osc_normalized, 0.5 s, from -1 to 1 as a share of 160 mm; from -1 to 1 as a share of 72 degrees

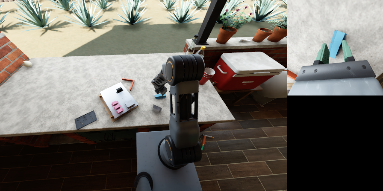R 508 -28 69, 21 -31 -93, -82 -57 0, 38. Base. Head -4 54. Camera 13 162 716, 59 -4 -81, -7 -100 0

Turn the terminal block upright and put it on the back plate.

[0.000, 0.017, -0.002, 0.096, 0.112, 0.384, 0.18, 0.000, 0.000, 0.000, 0.000, 0.000]
